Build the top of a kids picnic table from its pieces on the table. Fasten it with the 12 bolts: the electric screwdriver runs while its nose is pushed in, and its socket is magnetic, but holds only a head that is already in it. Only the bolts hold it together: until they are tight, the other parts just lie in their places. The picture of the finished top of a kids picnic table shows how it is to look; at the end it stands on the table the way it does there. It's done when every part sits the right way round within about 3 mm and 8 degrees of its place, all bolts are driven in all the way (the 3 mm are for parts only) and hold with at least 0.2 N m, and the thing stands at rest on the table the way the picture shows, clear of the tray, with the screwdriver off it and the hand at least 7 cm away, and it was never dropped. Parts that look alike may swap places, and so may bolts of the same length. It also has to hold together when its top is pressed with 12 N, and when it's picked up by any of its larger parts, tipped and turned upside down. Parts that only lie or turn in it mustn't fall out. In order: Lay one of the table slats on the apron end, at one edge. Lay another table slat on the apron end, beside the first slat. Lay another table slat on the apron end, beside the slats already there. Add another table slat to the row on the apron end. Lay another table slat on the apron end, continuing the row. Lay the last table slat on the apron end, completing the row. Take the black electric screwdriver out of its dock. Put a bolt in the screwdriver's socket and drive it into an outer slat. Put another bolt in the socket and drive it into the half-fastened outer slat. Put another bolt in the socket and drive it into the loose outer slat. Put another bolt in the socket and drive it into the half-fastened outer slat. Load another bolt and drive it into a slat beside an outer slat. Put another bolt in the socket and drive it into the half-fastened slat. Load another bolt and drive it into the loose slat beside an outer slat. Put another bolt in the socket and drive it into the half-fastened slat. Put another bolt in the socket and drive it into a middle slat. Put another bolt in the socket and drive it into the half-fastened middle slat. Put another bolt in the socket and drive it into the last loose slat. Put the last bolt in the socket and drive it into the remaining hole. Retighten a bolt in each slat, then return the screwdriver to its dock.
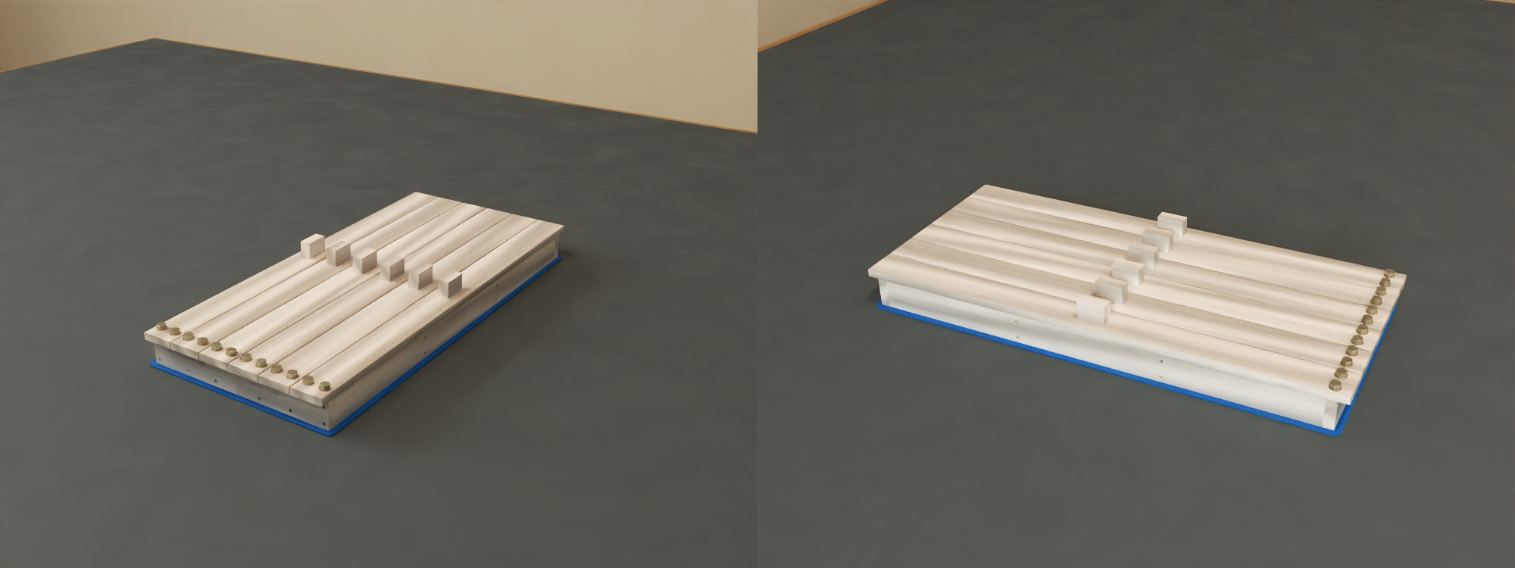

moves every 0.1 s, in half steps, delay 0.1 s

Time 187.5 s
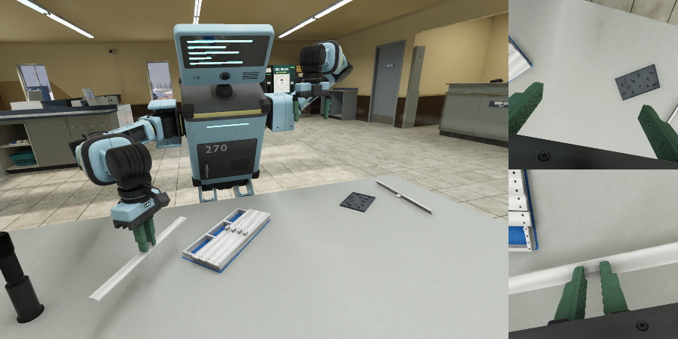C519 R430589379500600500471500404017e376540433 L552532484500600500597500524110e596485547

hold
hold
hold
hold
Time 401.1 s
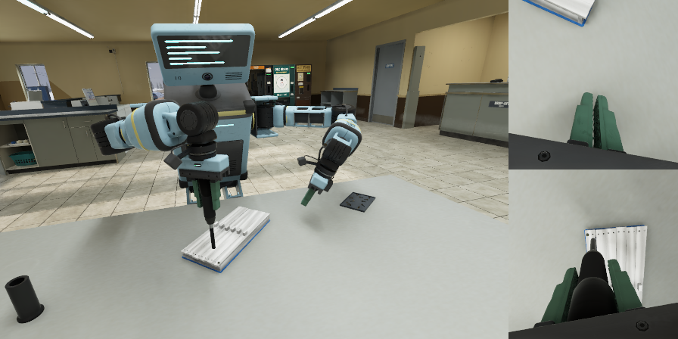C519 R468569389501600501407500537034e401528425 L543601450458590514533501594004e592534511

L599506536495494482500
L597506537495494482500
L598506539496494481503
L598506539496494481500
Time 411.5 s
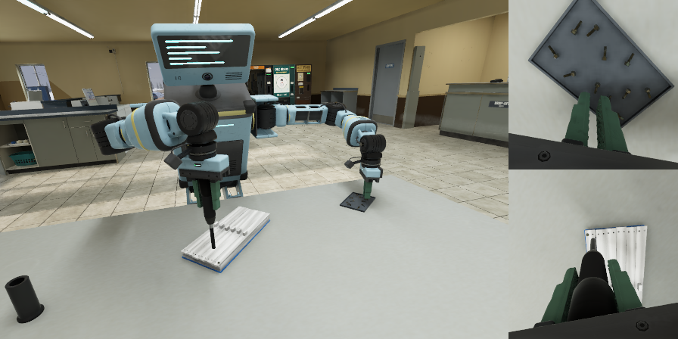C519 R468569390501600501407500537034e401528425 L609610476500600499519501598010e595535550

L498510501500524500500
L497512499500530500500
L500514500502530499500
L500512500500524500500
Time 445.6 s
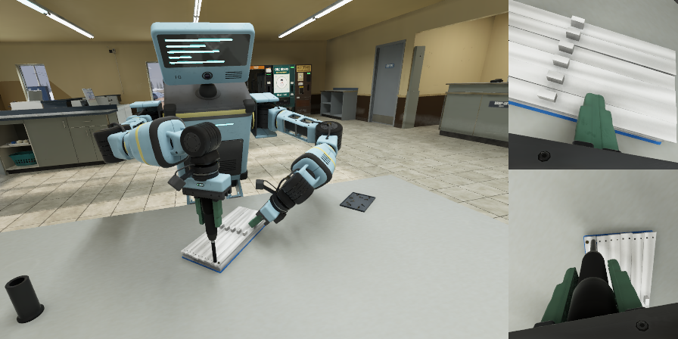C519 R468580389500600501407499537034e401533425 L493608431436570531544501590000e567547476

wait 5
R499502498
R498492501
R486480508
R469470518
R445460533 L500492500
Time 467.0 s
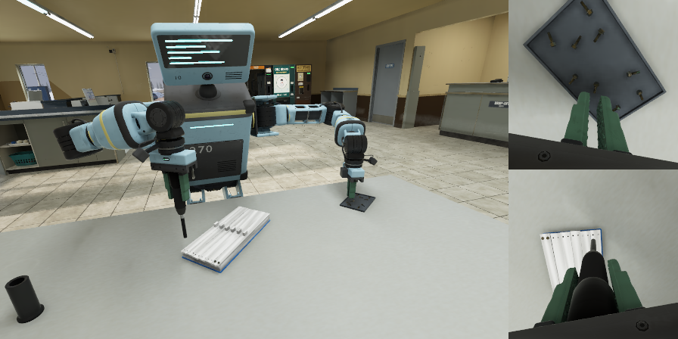C519 R446568403500600500407500537034e374530426 L594610479500600500496500400011e595535553

L500502500500494500500
L502506499500486500500
L502510499500476500500
L501514497500470500500
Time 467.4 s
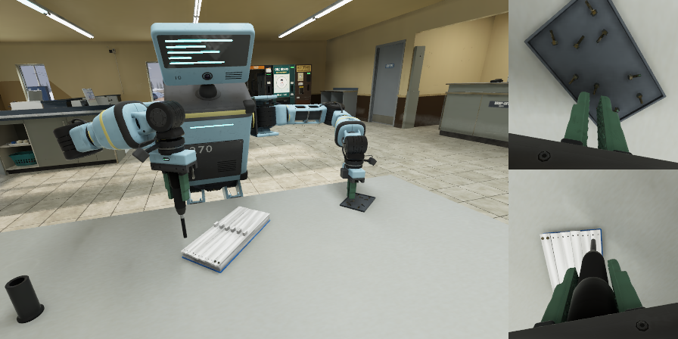C519 R446568403500600500407500537034e374530426 L594611479500600500504500400011e595535553

L501514497500470500500
L500512500500476500500
L500510500500488500500
L500508500500496500500
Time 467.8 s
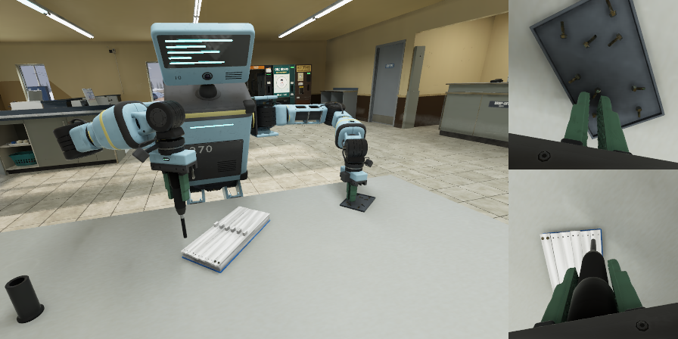C519 R446568403500600500407500537034e374530426 L594614479500600501523501403011e595535552

L500506500
L500506500
L500506500
L500504500
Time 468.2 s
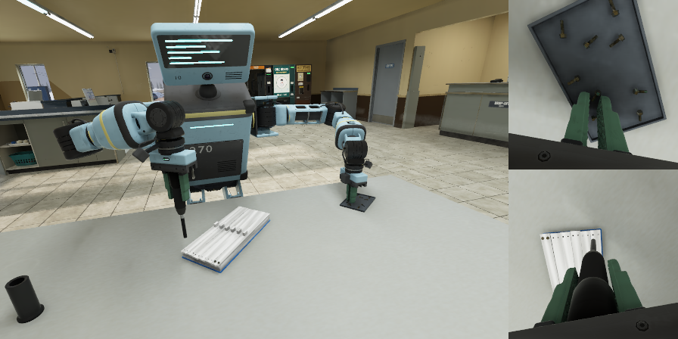C519 R446568403500600500407500537034e374530426 L594615479500600501524501403011e595535551

hold
L500500500500500500489
hold
hold
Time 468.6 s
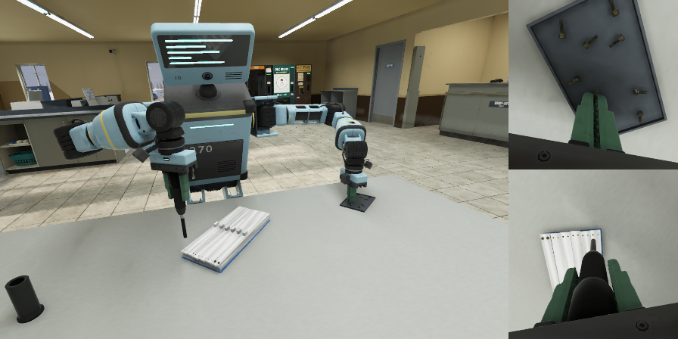C519 R446568403500600500407500537034e374530426 L594616479500600501524501403002e595535551

hold
hold
hold
hold
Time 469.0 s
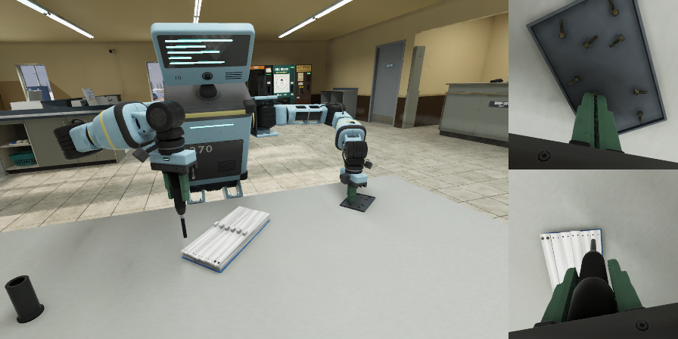C519 R446568403500600500407500537034e374530426 L594616479500600501524501403002e595535551

hold
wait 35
L500494500
L500484500
L496466497499506498500
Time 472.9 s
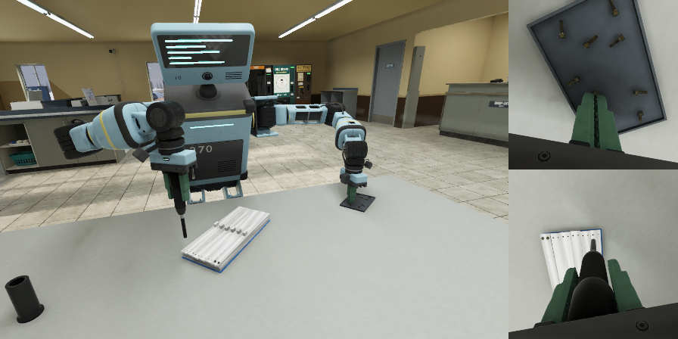C519 R446568403500600500407500537034e374530426 L594615479500600501524501403002e595535551

L492450493501516497500
L486452492501526497500
L482468489502532495500
L479484487501534493500
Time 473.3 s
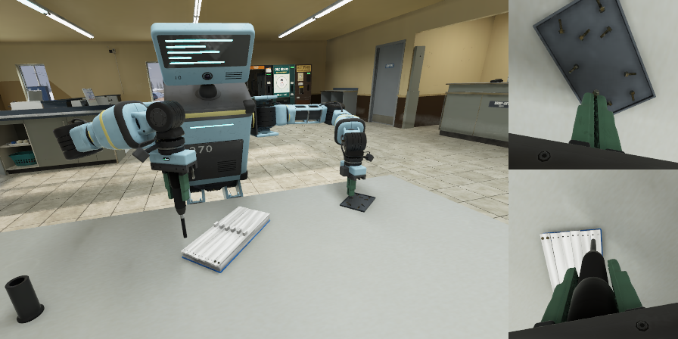C519 R446568403500600500407500537034e374530426 L593606477502600500513500401002e595534552

L477494488500536496500
L477498488500538496500
L479500487499536494500
L478500485499536494500
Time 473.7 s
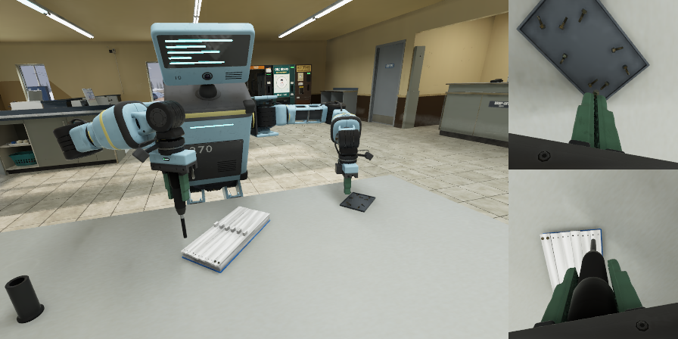C519 R446568403500600500407500537034e374530426 L588604475506600499486500401002e595534550

L478498485498536497500
L480498486498536497500
L480498486497536495500
L478498485497536495500
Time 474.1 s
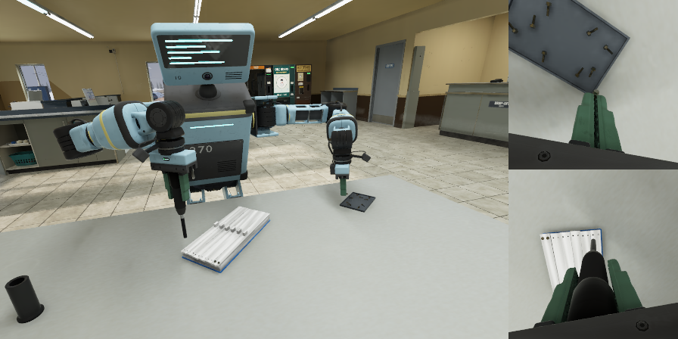C519 R446568403500600500407500537034e374530426 L583604471509599496459500409002e596534547

L478498485497536495500
L478500485495538496500
L478500485495538496500
L478498485495536496500
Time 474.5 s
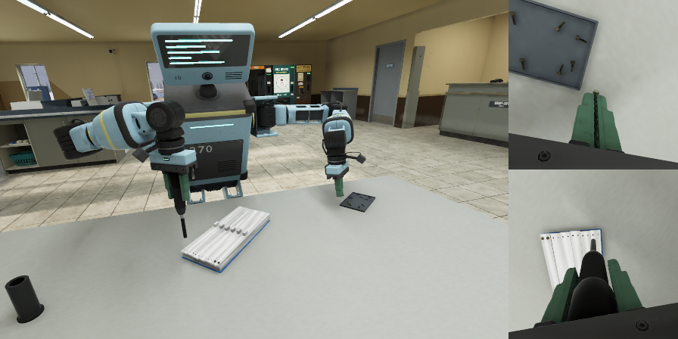C519 R446568403500600500407500537034e374530426 L579604468512599491436500423002e596534545

L478498485496536497500
L476498486496536497500
L475498484494536497500e500494491
L475498484494536497500
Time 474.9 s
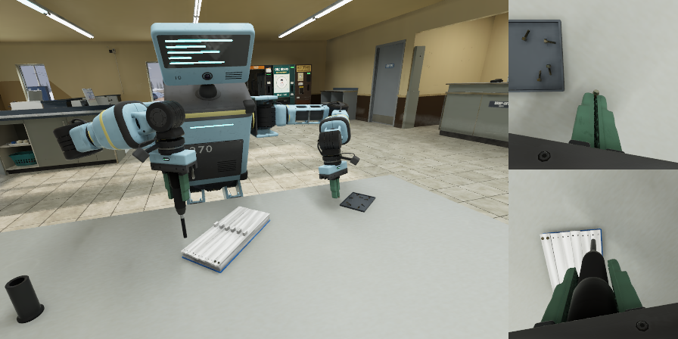C519 R446568403500600500407500537034e374530426 L574603465511598485417500444002e596534544

L475498484495536498500
L473500485495536498500
L475498484492536498500
L473498485492536498500
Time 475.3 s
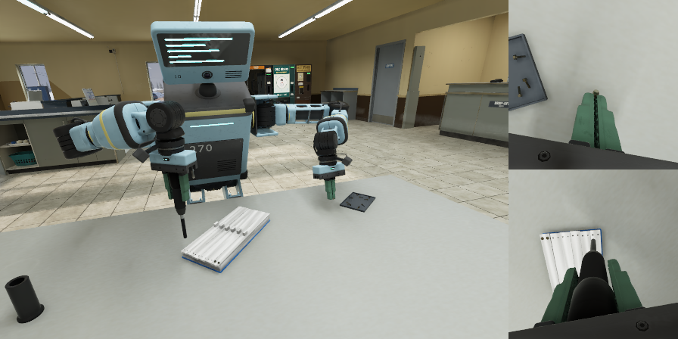C519 R446568403500600500407500537034e374529426 L568603461508597478405500468002e596533542

L472498483493536499500
L471498482493536499500
L471498482491536500500
L471498482489536501500
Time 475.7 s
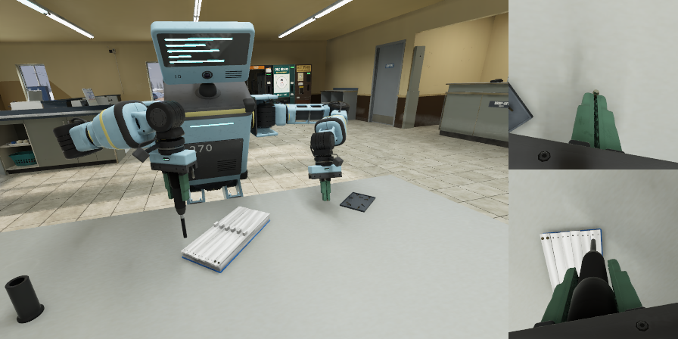C519 R446568403500600500407500537034e374529426 L562603458502596471400500495002e596533541

L470498483489536501500
L469498481489536501500e500494488
L467496482490536503500
L467496482489534504500
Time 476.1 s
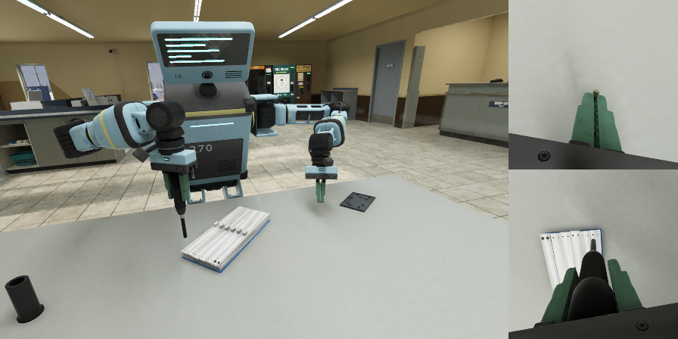C519 R446568403500600500407500537034e374529426 L555602454492593464403501523002e596533539

L465498483489534504500
L464496481490536506500
L464496481490536506500
L462496482489534509500
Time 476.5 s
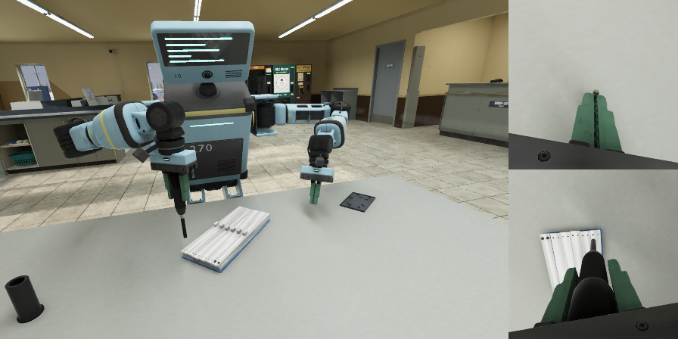C519 R446568403500600500407500537034e374529426 L548601450479590461412500547002e596533536

L462496482489534509500e500496479
L462496482489534509500
L461494480490534510500
L458496482489534513500
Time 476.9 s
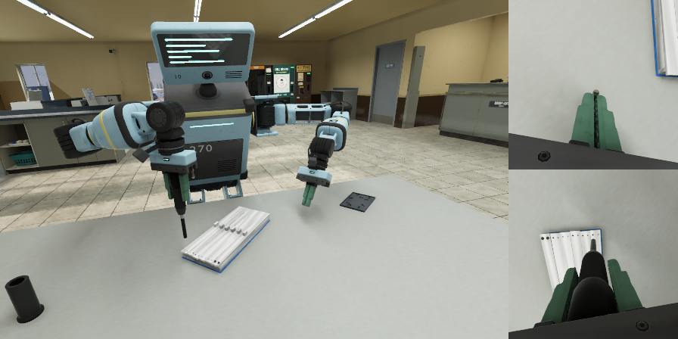C519 R446568403500600500407500537034e374530426 L540601446464585461427501568002e596533532

L458496482489534513500
L460496481491532512500
L458494482492532514500
L456494483491534517500
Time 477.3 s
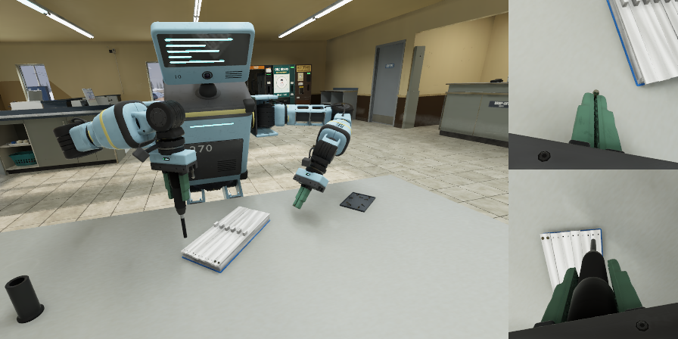C519 R446568403500600500407500537034e374530426 L531600441447578466446500584002e595534525

L456496483492532518500
L455494482492532518500e488516454
L455494482495532519500
L455494482495532519500
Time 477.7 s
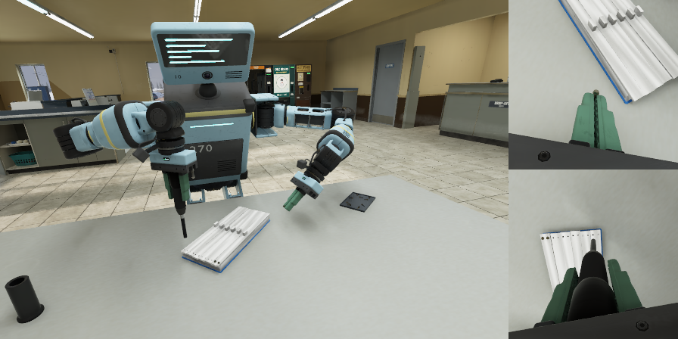C519 R446568403500600500407500537034e374530426 L521599438431568477469500595002e593538516

L453494483496530521500
L454494484497530523500
L456494483498530522500
R503498505 L455494482499528523500
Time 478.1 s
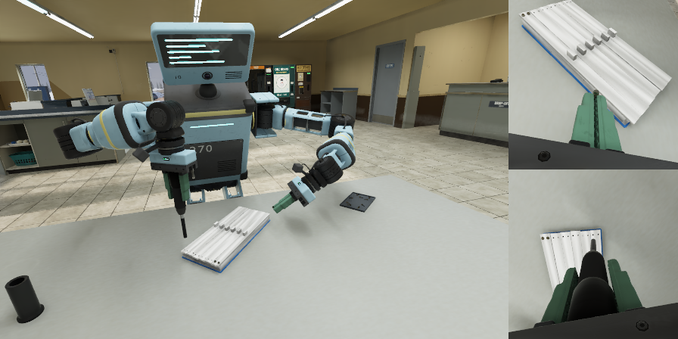C519 R446568403500600500407500537034e374530426 L511597434417556493491500600002e588545505

R510494510 L452492481499528523500
R525486520e517474497 L452492481502528524500
R542476534 L452490481505528525500e447528434
R557468548 L454490480505526525500
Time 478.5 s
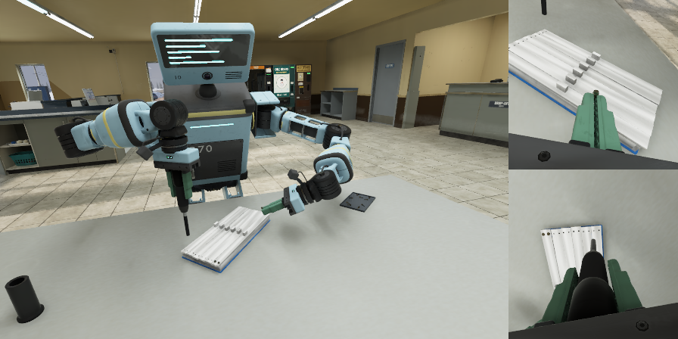C519 R449567405500600500407500537034e376528425 L501595429409540512513500599002e579553492

R566464557e554470497 L454490480505524525500
R570466559e558452502 L450494485507524524500
R570464559498500501500 L443494488508524523500
R566466557 L436496497509522520500
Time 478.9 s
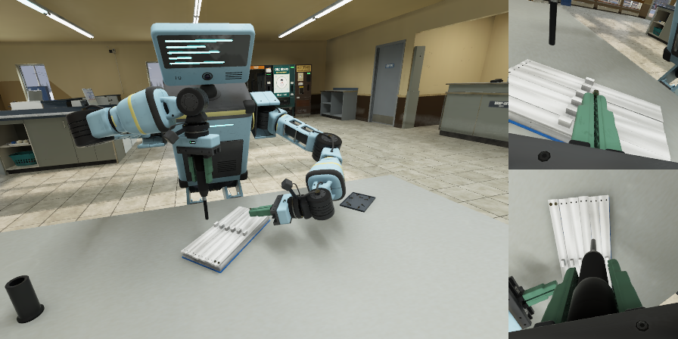C519 R462560416500600500407500537034e387520425 L491593425408522531532501595002e565559478

R559470552 L435500507506514515500
R545484539 L445502513504508507500
R528502525 L459502514502504503500
R510510510 L477500508
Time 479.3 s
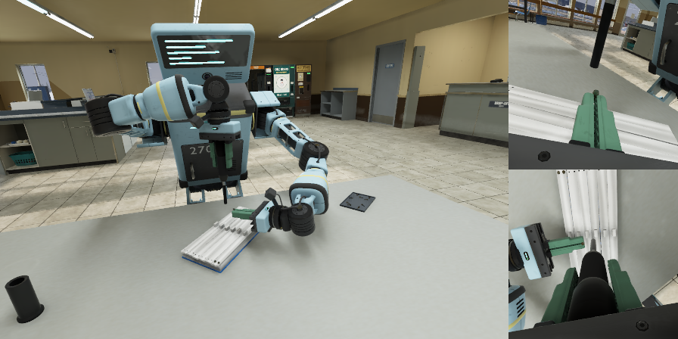C519 R475555427499600499407500537034e400515426 L478593426410509543543500590002e552564471

hold
R500500500
hold
hold
hold
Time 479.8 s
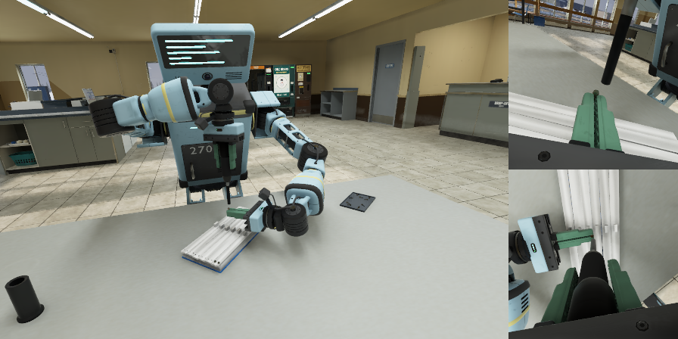C519 R476556429499600499407500537034e401516426 L475593427410509544544500590002e552565472

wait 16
R499500498
R497504495
R496508493
R496508493
R497506495
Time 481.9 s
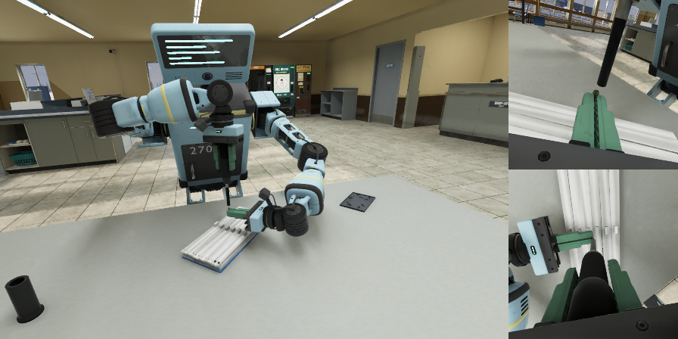C519 R476557428499600499407500537034e400516426 L475593427410509544544500590002e552565472

R499504498
R500504500
hold
R500502500
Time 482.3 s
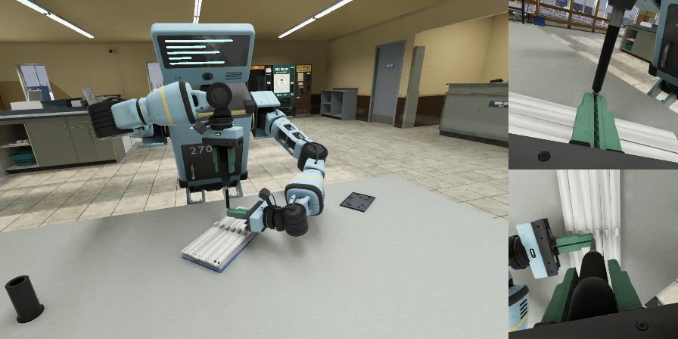C519 R475559427499600499407500537034e400517426 L475593427410509544544500590002e552565472

R502502499
R502502499
R502502499
hold
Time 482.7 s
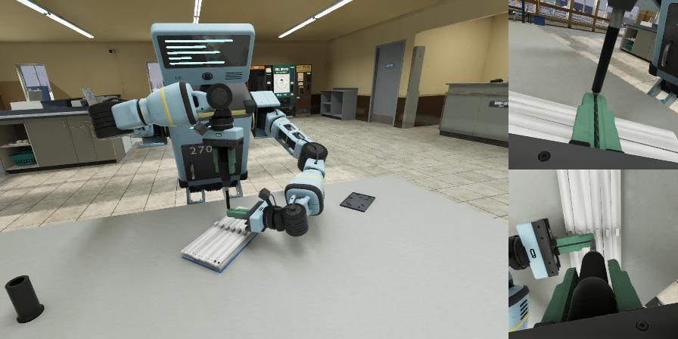C519 R476559427499600499407500537034e400517426 L475594427410509544544500590002e552565472

R500504500
R500506500
R500508500 L498496501501500502500
R500508500
R498508501
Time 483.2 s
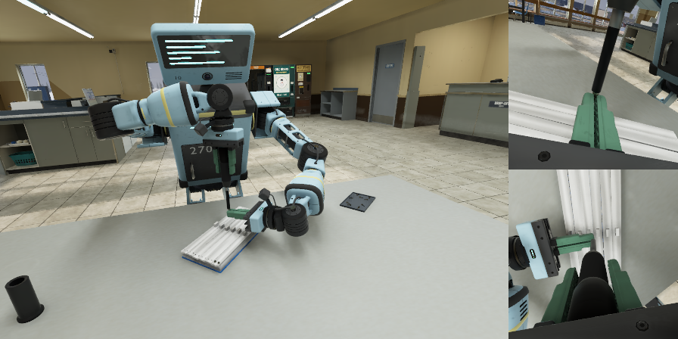C519 R476560427499600499407500537034e400518426 L475594427410510543544500590002e552565472

R498508501
R497508499
hold
R500506500
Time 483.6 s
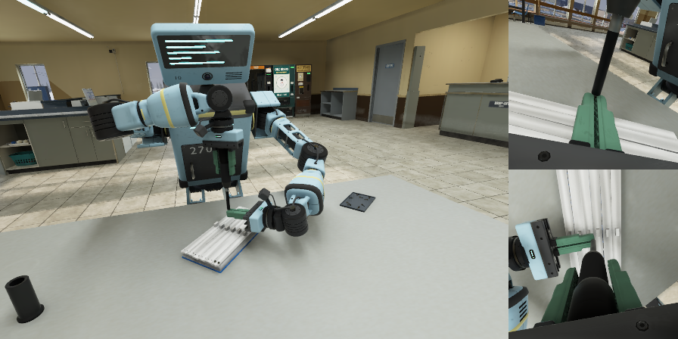C519 R476561427500600499407500537034e400518426 L475594427410509543544500590002e552565472

hold
hold
hold
L500496500
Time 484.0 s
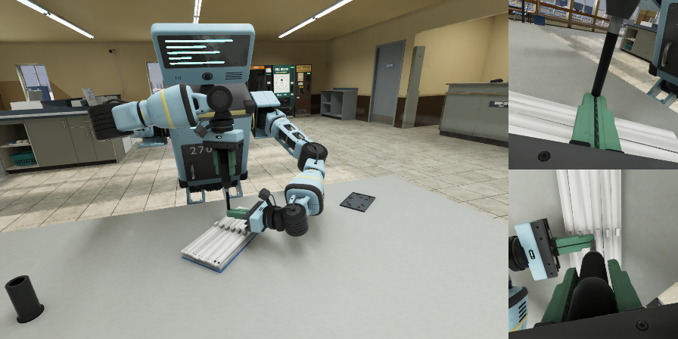C519 R476561427500600499407500537034e400518426 L475594427410509544544500590001e552565472

hold
hold
hold
hold
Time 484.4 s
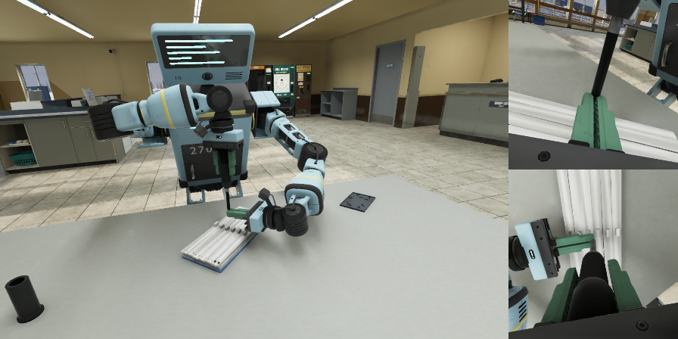C519 R476561427500600499407500537034e400518426 L475594427410509544544500590003e552565472

hold
hold
hold
hold
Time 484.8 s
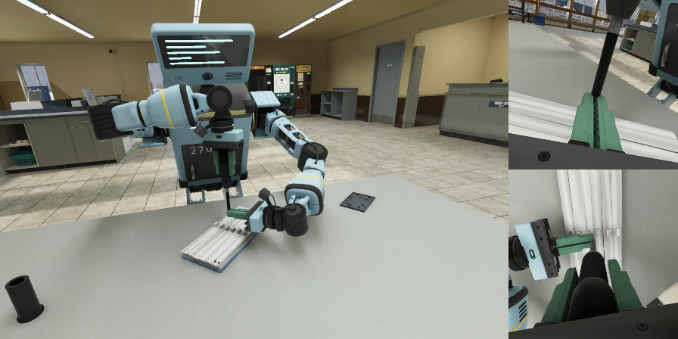C519 R476561427500600499407500537034e400518426 L475594427410509544544500590003e552565472

hold
hold
hold
hold
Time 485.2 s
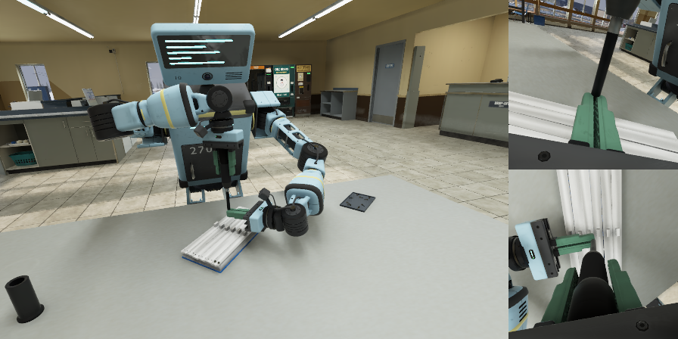C519 R476561427500600499407500537034e400518426 L475593427410509544544500590003e552565472

hold
hold
hold
hold
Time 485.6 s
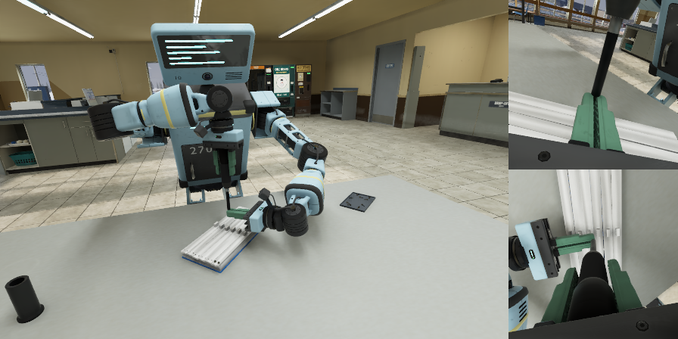C519 R476561427500600499407500537034e400518426 L475594427410509544544500590003e552565472

L500498500501500502514
L500498500501500502509
hold
hold
